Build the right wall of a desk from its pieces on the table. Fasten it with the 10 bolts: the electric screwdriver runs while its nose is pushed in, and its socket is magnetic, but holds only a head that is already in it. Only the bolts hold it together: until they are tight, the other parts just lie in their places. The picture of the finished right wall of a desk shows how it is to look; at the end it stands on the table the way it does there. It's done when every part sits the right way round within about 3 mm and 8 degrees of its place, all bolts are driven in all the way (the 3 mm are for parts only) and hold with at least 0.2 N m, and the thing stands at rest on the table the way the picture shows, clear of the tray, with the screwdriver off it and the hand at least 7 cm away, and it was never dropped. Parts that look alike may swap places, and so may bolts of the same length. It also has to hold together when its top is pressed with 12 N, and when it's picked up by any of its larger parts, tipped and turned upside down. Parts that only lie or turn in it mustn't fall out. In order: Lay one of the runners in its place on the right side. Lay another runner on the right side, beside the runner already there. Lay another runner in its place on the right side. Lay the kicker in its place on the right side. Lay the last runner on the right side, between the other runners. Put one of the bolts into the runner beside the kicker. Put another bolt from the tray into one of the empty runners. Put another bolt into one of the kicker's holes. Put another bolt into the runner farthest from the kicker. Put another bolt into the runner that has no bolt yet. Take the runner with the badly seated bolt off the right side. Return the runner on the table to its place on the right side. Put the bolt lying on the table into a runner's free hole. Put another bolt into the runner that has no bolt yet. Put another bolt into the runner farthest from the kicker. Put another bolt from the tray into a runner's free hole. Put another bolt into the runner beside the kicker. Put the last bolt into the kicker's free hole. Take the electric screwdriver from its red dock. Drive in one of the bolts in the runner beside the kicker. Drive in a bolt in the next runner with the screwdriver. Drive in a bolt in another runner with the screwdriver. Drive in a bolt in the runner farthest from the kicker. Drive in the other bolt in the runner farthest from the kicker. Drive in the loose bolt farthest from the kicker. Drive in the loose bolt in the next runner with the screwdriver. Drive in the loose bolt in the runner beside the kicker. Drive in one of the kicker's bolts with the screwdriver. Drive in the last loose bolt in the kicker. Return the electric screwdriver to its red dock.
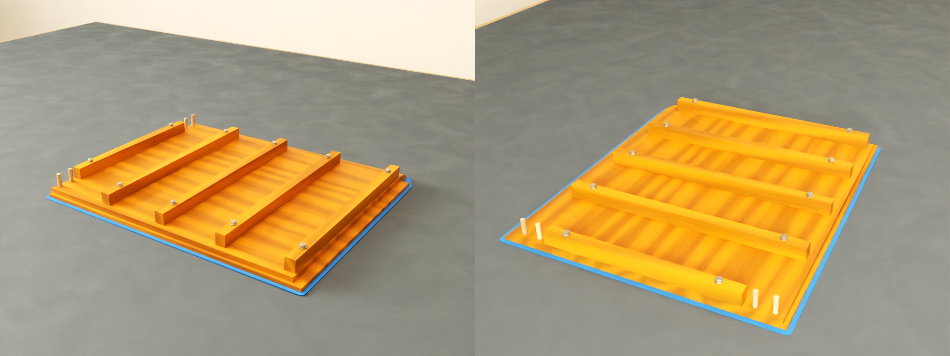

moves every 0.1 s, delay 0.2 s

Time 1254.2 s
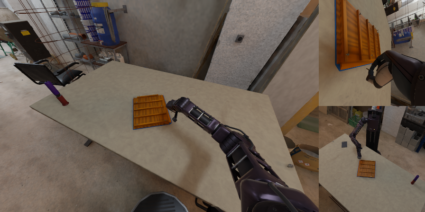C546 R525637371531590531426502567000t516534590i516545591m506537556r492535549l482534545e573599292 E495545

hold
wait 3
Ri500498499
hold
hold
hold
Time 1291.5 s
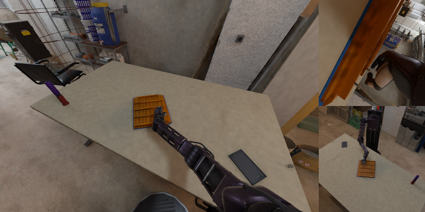C545 R511649381565537567426508567006t515527591i515552592m506537562r492534555l482533550e542614286 E495545

R514483494493501507500
R519485491490502509500
R523489488488502511500
R525492486486502512500i500501500
R527493485486502512500
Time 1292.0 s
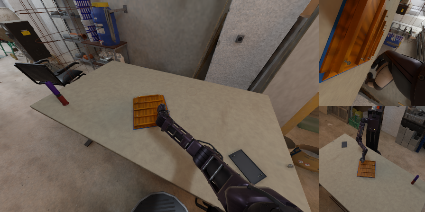C545 R518642378561552560427508568006t515527591i515552592m506537563r492534555l482533550e553614285 E495545

R528494485486502512500
R531496485486502512500
R532498486486502512500
R529498487488502511500
R523497489490502509500
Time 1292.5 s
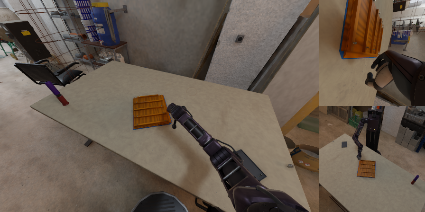C545 R534640368546580539427508568006t515527591i515553592m506537563r492534555l482533550e569611282 E495545

R514498492493501506500
R508499494495501504500
hold
hold
hold
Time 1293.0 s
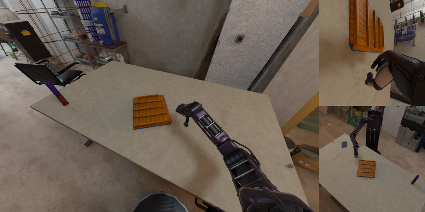C545 R542640364537588529427508568006t515527591i515553592m506537563r492534555l482533550e576608280 E495545

hold
hold
B497501500
B489506500
B480511500
B478511500
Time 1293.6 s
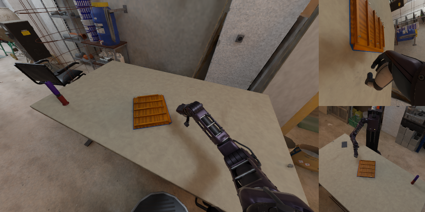C546 R541640363537588528427509568006t515527591i515553592m506537563r492534555l482533550e575608279 E495545

B486507500
B496501494
B500497483
B500494469
B498491455
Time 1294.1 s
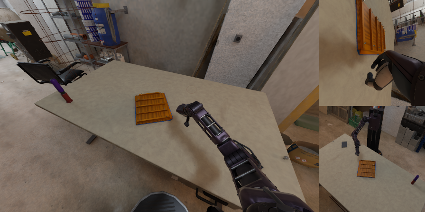C546 R542640364537588529427509568006t515527591i515553592m506537563r492534555l482533550e576608280 E495545

B496489444
B496488435
B496487429
B495487427
B495487428
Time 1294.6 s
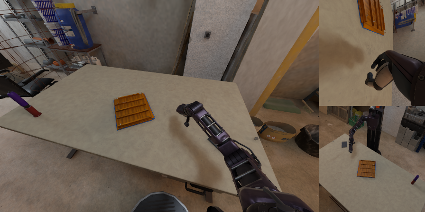C546 R542640364537588529427508568006t515527591i515553592m506537563r492534555l482533550e573608282 E495545

B496487429
B496488436
B496490445
B497492456
R499499499 B499494469
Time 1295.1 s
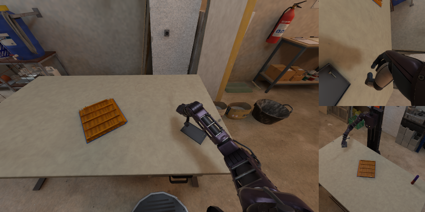C546 R541640364537588529427508568006t515527591i515553592m506537563r492534555l482533550e575608280 E495545

B499497483
hold
hold
hold
hold
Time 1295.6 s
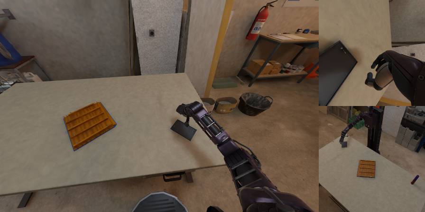C545 R542640364537588529427508568006t515527591i515553592m506537563r492534555l482533550e576608280 E495545

hold
hold
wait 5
R500499499499500501500
R501499498498500502500
R503500497496500504500
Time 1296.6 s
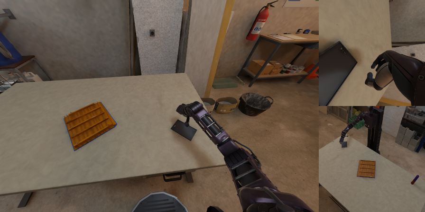C545 R542640364537589528427508568006t515527591i515553592m506537563r492534555l482533550e576608280 E495545

R505500495493500507500
R507499494491500510500
R508499494489501512500
R510500492487500513500
R512501490486500514500e515487501
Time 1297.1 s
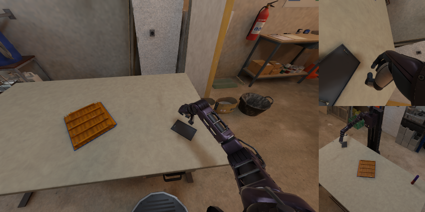C545 R544640361523596515427507568006t515527591i515553592m506537563r492534555l482533550e579606281 E495545

R516503487487501514500
R520505485487501514500e517489495
R522508483487500514500
R524509483488501514500e516490494
R522512484489501513500
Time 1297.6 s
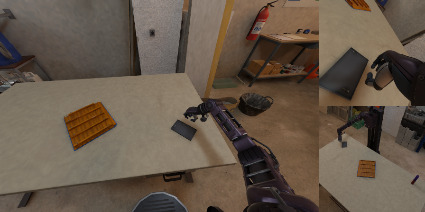C545 R553643353497600491425504566006t515527591i515553592m506537563r492534555l482533550e586601279 E495545

R518515488491501511500e505496499
R510517492494500507500e501497502
R506517495497500504500
R502515497
R499512498499500500500
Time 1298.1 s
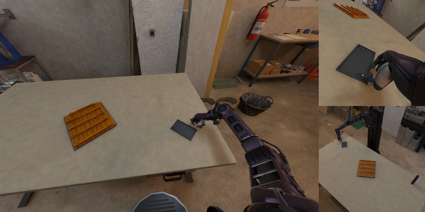C545 R561650347479595478426500567006t515527591i515553592m506537563r492534555l482533550e589599278 E495545

R499507499
hold
hold
hold
hold
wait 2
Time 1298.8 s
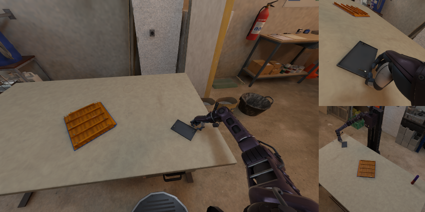C545 R561654347479595477426500567006t515527591i515553592m506537563r492534555l482533550e588600279 E495545

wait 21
R499500499
R498500498
R497501497500499500500
R497501497
R496502497500498500500
R496502497
R495502497501499500500
R496502497501499500500
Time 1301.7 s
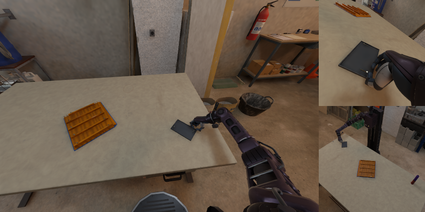C545 R560655346480595476424500565006t515527591i515553592m506537563r492534555l482533550e587601278 E495545

R496502497500498500500
R496502496
R497502496500499500500
R498502497
R498502499
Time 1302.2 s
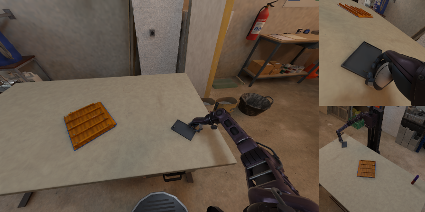C545 R558657344480595476423500564006t515527591i515553592m506537563r492534555l482533550e587602277 E495545

R498502499
R499502499
hold
Rt500499500
hold
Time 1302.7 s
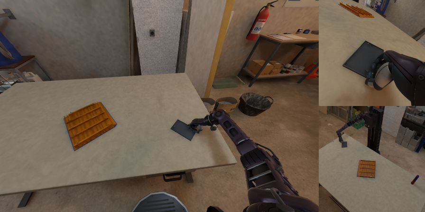C545 R557658344480595476423500563006t515526590i515553592m506537563r492534555l482533550e587602277 E495545

Rt499499500
Rt499499500
hold
R500501499t499499500
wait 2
Rt499498501
R499501500t500501501i500496500
Rt500501500i500498499
R497501501t500504499i500495498m500500497r500500498l500500499
R496502502t500505498i501496497l500500498
R495501502t500504499r500500497l501500498
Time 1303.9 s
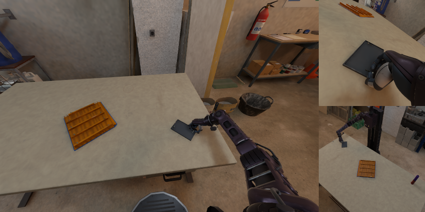C545 R557658344480595476423500563004t515528590i515550591m506537562r492534555l482533549e586602278 E495545

R496499502t500503499i500497499m500500497l501500498
R496500502t500502500i500498500r500500498l501500498
R497501501t500502500m500500497r500500498l500500498
R498501500t499497502i499503502m500500502r500501503l500500501
R499501499r500501503
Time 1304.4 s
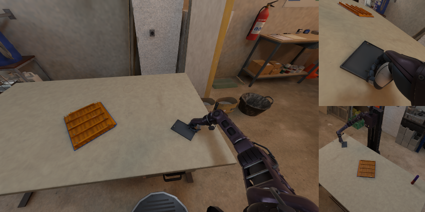C545 R556659346480595476423500563000t515532588i516546589m506537557r492534551l483533546e585602279 E495545

R499502499t500501502i500499502m499500505r500500504l500500504
Rt500504501i500496501
hold
Rt500504501i501496500m500500501
Rt499500500i500499500
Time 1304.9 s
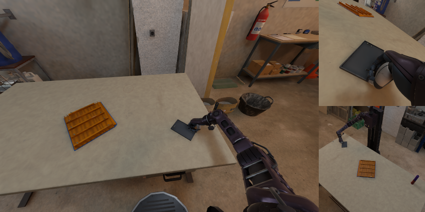C545 R555659346480595476423499563000t515533590i516545592m505537562r492534555l483533550e585603279 E495545

Rt500502498i501497498m500500499r500500499l500500499
Rt500503497i501496497m500500497r500500497l500500498
Rt500504498e490509499
R500501499t500502499i500498499m500500497l500500498
R499499499m500500497r500500498l500500498
